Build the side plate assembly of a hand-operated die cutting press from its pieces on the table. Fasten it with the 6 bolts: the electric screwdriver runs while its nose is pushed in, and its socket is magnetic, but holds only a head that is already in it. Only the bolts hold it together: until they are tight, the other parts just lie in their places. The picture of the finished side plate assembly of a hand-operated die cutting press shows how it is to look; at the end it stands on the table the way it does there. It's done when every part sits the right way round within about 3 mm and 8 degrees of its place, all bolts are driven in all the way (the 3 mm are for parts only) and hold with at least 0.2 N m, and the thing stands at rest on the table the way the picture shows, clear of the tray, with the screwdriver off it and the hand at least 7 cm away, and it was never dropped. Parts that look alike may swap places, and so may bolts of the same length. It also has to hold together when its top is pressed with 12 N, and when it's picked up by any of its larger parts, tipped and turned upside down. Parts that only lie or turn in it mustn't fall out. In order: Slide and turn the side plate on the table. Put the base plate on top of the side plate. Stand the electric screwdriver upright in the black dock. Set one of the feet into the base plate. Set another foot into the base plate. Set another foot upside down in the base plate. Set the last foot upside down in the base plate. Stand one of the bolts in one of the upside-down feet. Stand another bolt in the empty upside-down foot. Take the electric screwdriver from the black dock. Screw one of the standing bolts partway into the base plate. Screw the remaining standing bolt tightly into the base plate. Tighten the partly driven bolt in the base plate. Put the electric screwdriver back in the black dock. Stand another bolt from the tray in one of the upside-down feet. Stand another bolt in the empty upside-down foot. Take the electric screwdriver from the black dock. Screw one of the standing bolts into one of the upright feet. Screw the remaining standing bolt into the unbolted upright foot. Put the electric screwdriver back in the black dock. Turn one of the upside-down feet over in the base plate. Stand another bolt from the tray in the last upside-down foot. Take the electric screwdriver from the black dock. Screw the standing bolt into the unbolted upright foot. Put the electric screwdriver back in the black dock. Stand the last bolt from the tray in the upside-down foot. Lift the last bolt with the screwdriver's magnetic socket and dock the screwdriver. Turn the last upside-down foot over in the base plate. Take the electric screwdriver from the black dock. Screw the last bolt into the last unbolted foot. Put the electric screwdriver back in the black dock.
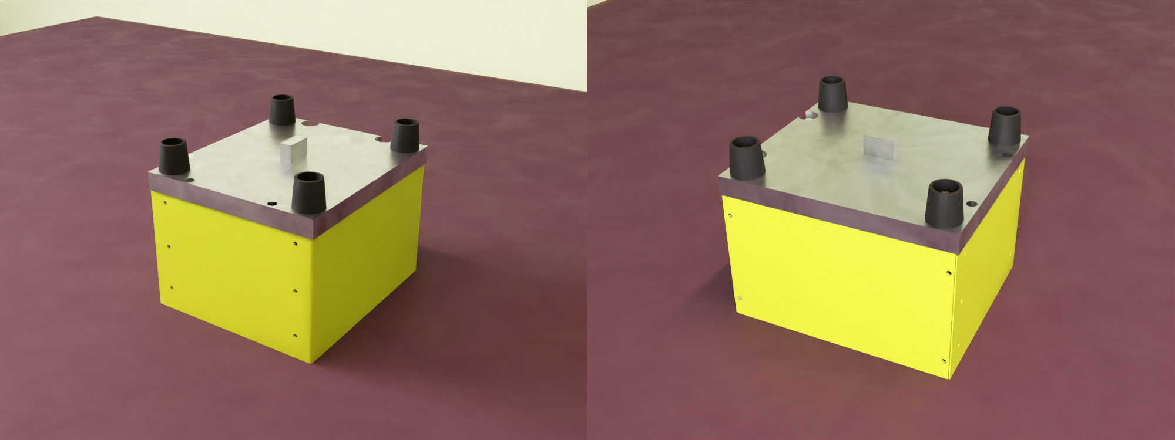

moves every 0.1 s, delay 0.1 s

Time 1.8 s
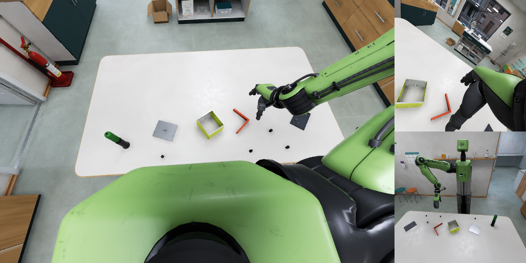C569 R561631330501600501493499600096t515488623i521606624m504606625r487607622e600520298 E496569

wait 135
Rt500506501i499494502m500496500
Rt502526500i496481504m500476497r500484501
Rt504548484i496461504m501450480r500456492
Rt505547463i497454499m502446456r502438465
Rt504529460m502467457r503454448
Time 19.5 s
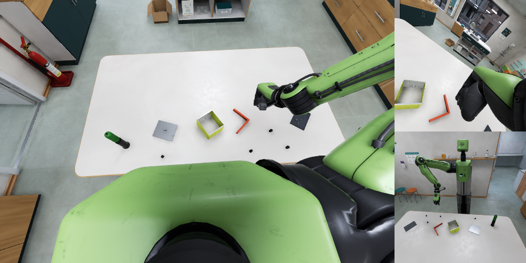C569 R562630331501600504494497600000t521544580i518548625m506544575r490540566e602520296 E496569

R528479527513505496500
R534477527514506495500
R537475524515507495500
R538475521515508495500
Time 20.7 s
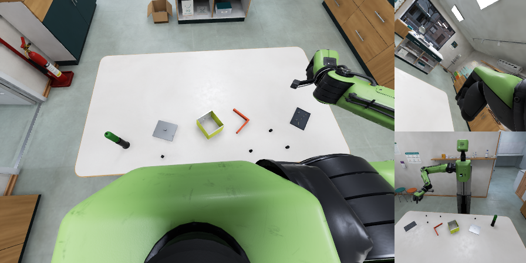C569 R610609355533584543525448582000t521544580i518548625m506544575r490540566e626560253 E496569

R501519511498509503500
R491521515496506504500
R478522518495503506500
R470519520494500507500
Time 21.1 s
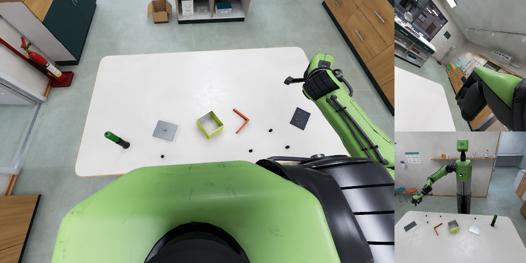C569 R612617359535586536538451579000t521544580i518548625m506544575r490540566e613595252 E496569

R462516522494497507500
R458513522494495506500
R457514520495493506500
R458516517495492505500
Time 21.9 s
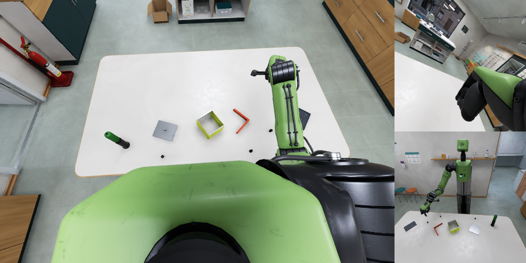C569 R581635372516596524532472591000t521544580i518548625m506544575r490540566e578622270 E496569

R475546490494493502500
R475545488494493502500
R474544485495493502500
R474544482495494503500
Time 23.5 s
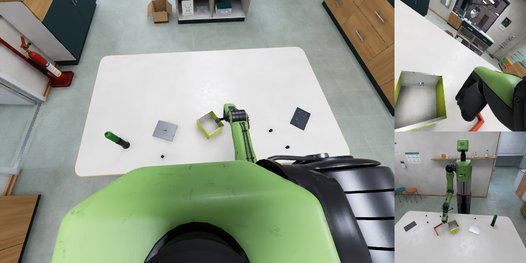C569 R542692347501600501503499600000t521544580i518548625m506544575r490540566e548634249 E496569

hold
R498500500 B498500506
R492500502500498500500 B494500521
R482499506500495500500 B488500539
R474499507500494501500 B485499551
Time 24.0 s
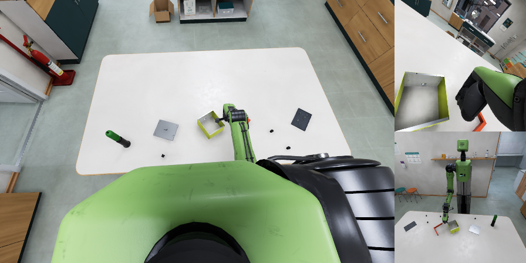C569 R540692347500600501502499600000t521544580i518548625m506544575r490540566e547634249 E496569

R475499505500494501500 B485499552
B488499542
R505500500500501500500 B493500523
R521501496500505500500
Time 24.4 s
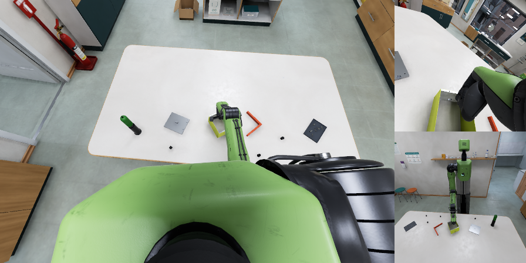C569 R532691350500600501495499600000t521544580i518548625m506544575r490540566e542634253 E496569

R527501493500507500500
R521500494500505500500
R511500496500503499500
R504499498
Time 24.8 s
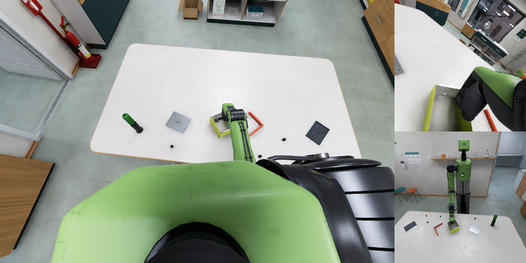C569 R540692347500600501502499600000t521544580i518548625m506544575r490540566e547634250 E496569

hold
R501500500500500500500
hold
hold
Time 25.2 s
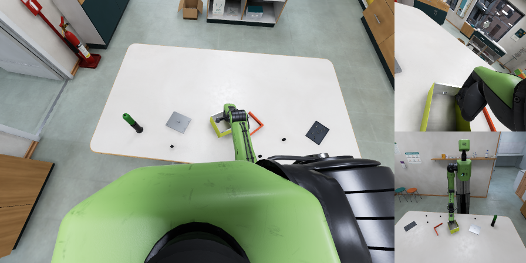C569 R542691347501600501503499600000t521544580i518548625m506544575r490540566e548634249 E496569

hold
hold
hold
R501500499
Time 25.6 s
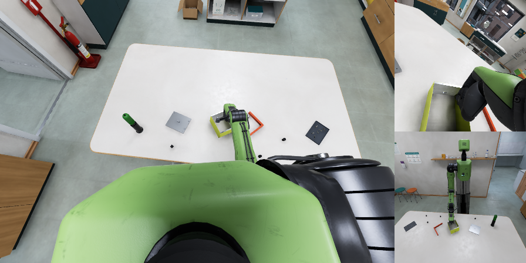C569 R542691347501600501503499600000t521544580i518548625m506544575r490540566e548634249 E496569

hold
hold
R500500500
hold
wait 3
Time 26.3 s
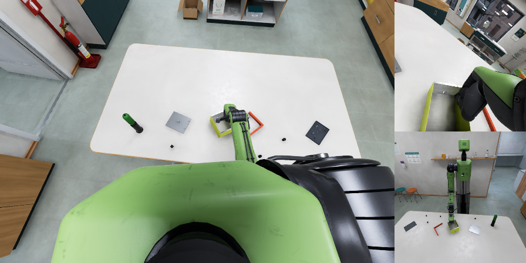C569 R542692347501600501504499600000t521544580i518548625m506544575r490540566e548634249 E496569

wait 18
R500500503
R501501509500501500500
R501504520
R501507531
R502509537500501500500
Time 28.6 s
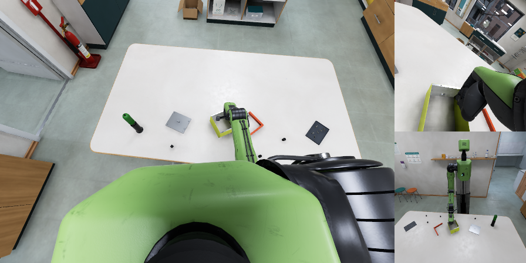C569 R542692351501600501504499600000t521544580i518548625m506544575r490540566e548634254 E496569

R503510538
R503511533
R502511524
R502513514
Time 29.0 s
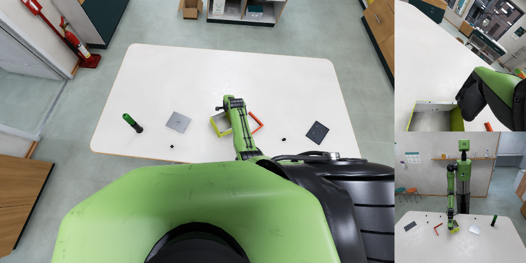C569 R543697366501600501505499600000t521544580i518548625m506544575r490540566e547630270 E496569

R501516506
R501516500
R501514498
R502510497
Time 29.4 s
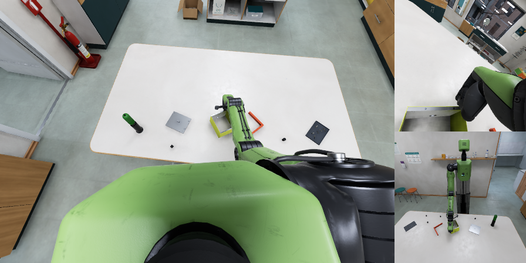C569 R543703370501600501505499600000t521544580i518548625m506544575r490540566e546627277 E496569

R503506496
R504503494500501500500
R506500492500502500500
R509499490500503500500
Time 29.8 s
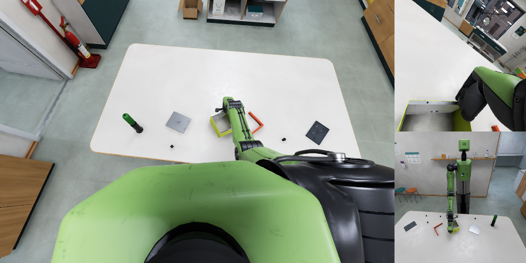C569 R545706368501600501506499600000t521544580i518548625m506544575r490540566e547628276 E496569

R512499489500503500500
R514501487500503500500
R514500486500503500500i500497499
R514500485499504500500i500496499
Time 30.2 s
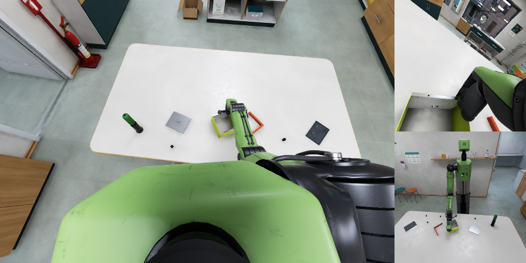C569 R549706364501600502510498599000t521544580i517551626m506544575r490540566e550629271 E496569

R513500485499503500500i500495498
R512500485500503500500i500494498
R512501484500503500500i500495498
R511501483499503500500i501492497
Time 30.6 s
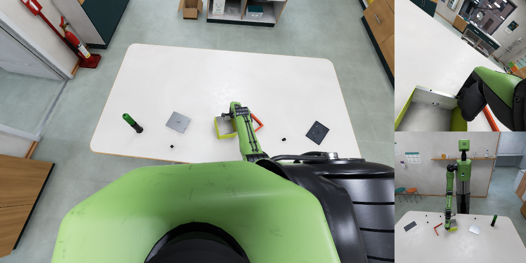C569 R555706358501600501515499599000t521544580i517552626m506544575r490540566e553631265 E496569

R510502482499502500500i501494498
R509502482500502500500i501492497
R508501482500502500500
R507501480499502500500i501491497
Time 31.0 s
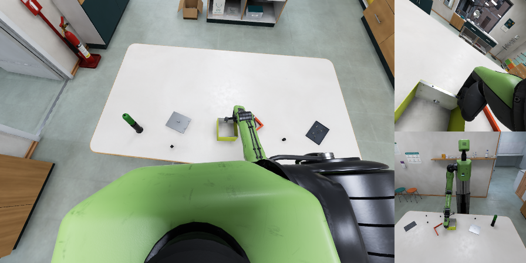C569 R559706352501600502518498598000t521544580i517551625m506544575r490540566e556632258 E496569

R506501479
R505501480499501500500i501492497
R504501481i501492497
R503501480500501500500
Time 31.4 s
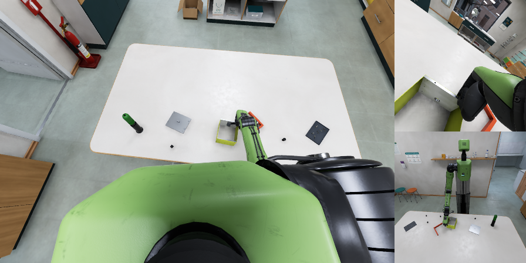C569 R562706345501600501521499598000t521544580i517549625m506544575r490540566e559632251 E496569

R503501480i501493497
R502500479
R500500479
R499500480i501495498
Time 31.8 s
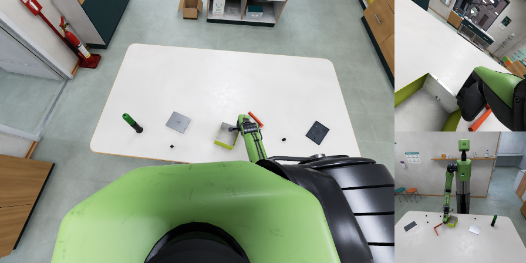C569 R564706337501600501521499598000t521544580i517546624m506544575r490540566e561632243 E496569

R499500481500499500500
R498500482
R497501482499499500500
R496501481499499500500
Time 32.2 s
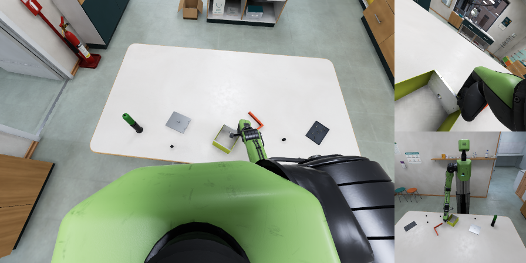C569 R564706329501600501520498598000t521544580i518546624m506544575r490540566e563631236 E496569

R495501480500498500500
R495501481500498500500
R496500483i501495498
R498497488
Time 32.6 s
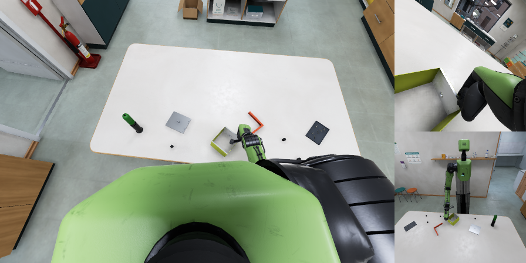C569 R563706322501600501518499598000t521544580i517547624m506544575r490540566e563630229 E496569

R499492494
R498486497
R494481498
R486479498500498500500i500496498
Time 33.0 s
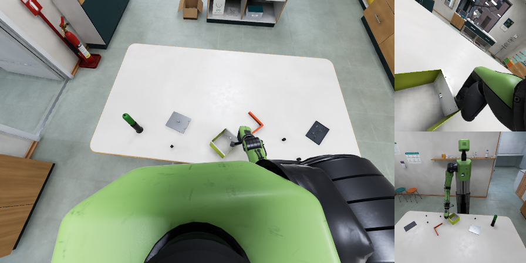C569 R562703319501600501518499598000t521544580i518545624m506544575r490540566e565629225 E496569

R477478496500495500500i499501500
R472478494500494500500i499503502
R472478494500493500500
R476482494500494500500
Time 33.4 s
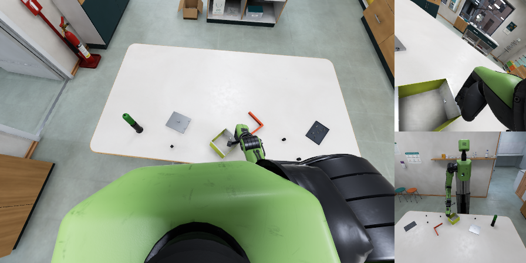C569 R554694317501600501512499599000t521544580i518544623m506544575r490540566e561629221 E496569

R482487496500496500500i500502501
R489493497500498500500i500502501
Ri500502501
hold
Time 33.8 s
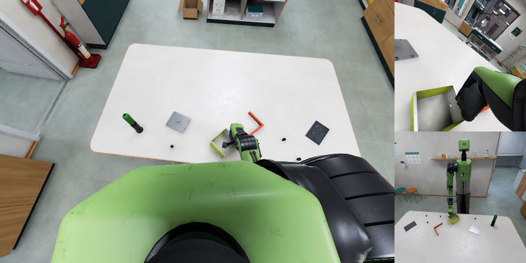C569 R547688316501600501506499600000t521544580i518547624m506544575r490540566e556629218 E496569

R499500500500500500500
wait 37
Rt500500501i499502501
Rt499499515i499516504m500500509
Rt497483537i500536504m499510531
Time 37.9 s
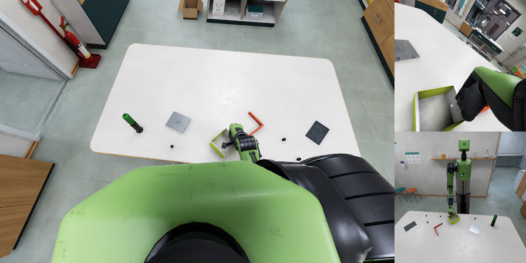C569 R546688315501600501505499600000t521544581i517549625m506544575r490540566e556630218 E496569

Rt495455541i505548501m499540547
Rt496450526i505537498m500553539
Rt497462507i506521497m502548518
Rt499482498i503513497m502527502
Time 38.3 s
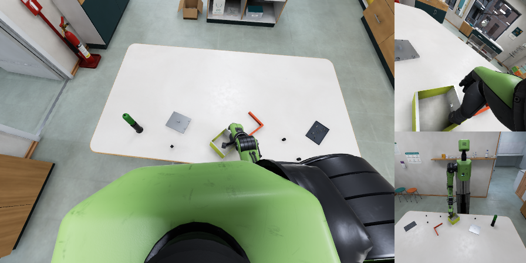C569 R546688315501600501505499600077t516500625i521597627m505587626r490540566e556630218 E496569

Rt499492498m501512499
Rm500505499
hold
hold
hold
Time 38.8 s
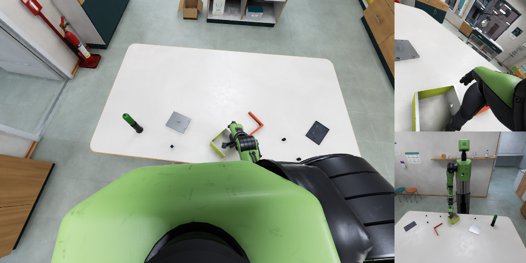C569 R546688315501600501505499600096t515488623i523604625m506606625r490540566e556630218 E496569

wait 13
B500500501
R499500501 B500500507
R495500503500498500500 B500500515
R490500505500497500500 B500500525
R487500506500497500500 B500500533
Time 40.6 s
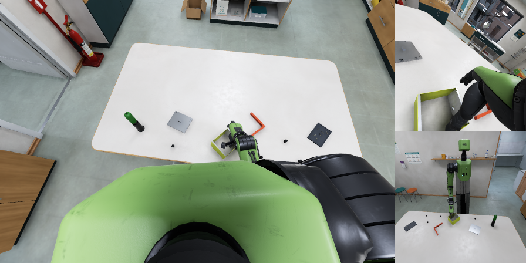C569 R545688316501600501504499600096t515488623i523604625m506606625r490540566e555630218 E496569

R487500506500496500500 B500500541
R487500505500496499500 B500500548
R488500504500496500500 B500500555
R488500504500497500500 B500500561
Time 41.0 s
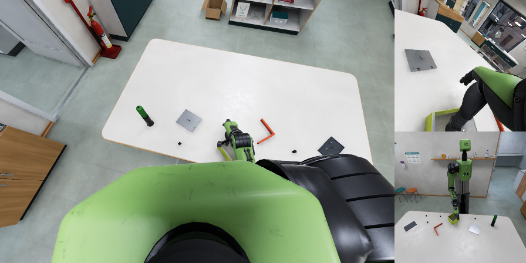C569 R540688318501600501498499600096t515488623i523604625m506606625r490540566e550631220 E496569

R488500504500497500500 B500500567
R490500504500497500500 B500500572
R491500503500498500500 B500500576
R492500503500498500500 B499500580
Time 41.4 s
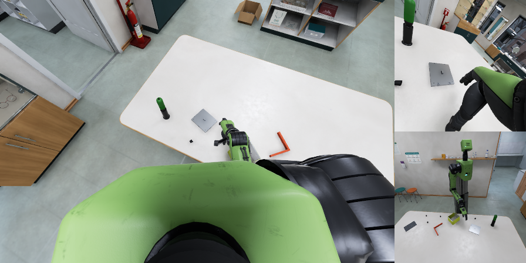C569 R535688320501600501494499600096t515488623i523604625m506606625r490540566e545632221 E496569

R493499502500498500500 B499500582
R494499501 B500500583
R495500501500499500500 B500500584
B500500584
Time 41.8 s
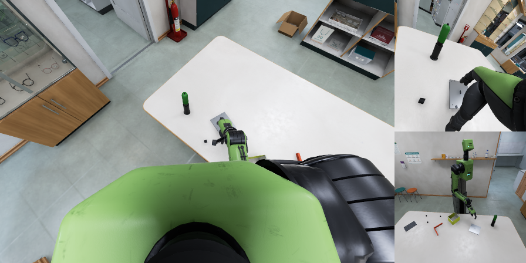C569 R533688321501600501492499600096t515488623i523604625m506606625r490540566e543632222 E496569

B500500584
B500500581
R502499499 B500500578
R504499498500501500500 B500500574
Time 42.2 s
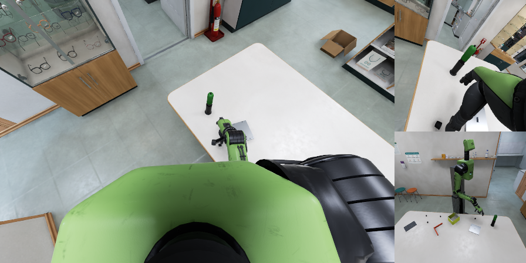C569 R532688321501600501491499600096t515488623i523604625m506606625r490540566e542632223 E496569

R505500498500502500500 B499500569
R506501498500502500500 B499500564
R507500497500502500500 B500500558
R508500497500503500500 B500500551
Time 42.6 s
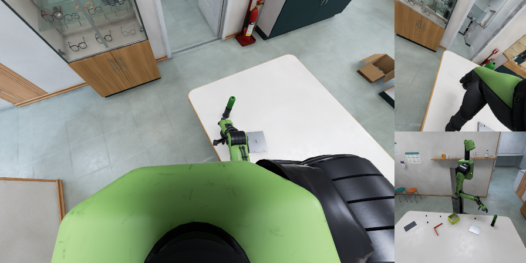C569 R535688320501600501494499600096t515488623i523604625m506606625r490540566e544632222 E496569

R510500497500503500500 B500500543
R511500496500503500500 B500500536
R512500495500503500500 B500500528
R512500495500503500500 B500500519
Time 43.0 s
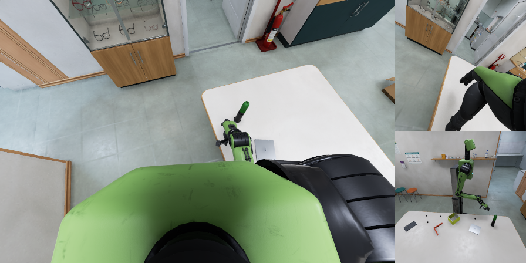C569 R539688319501600501498499600096t515488623i523604625m506606625r490540566e548631221 E496569

R512499494500504500500 B500500511
R513499494500504500500
R512500495500504500500
R509500496
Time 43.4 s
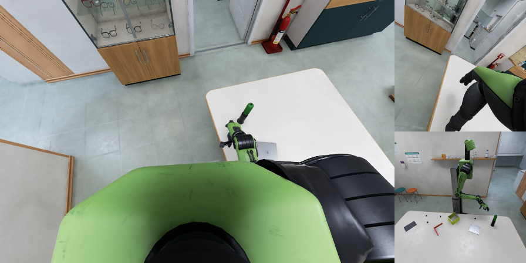C569 R544688316501600501503499600096t515488623i523604625m506606625r490540566e553630219 E496569

R505500498
R502500499500501500500
hold
hold
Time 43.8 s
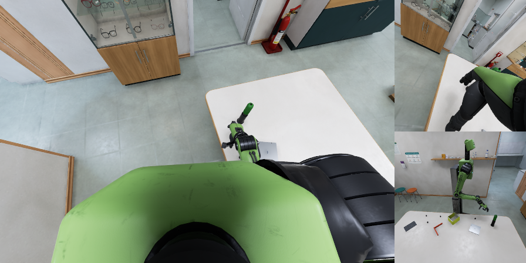C569 R546688315501600501505499600096t515488623i523604625m506606625r490540566e556630218 E496569

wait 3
R500500500t500509501i500496500m500496500
R502503499499502501500t500510501i500489500m500488500
R505506499498505502500t500509501m500488500
R509510497496508503500t500506501m500495500
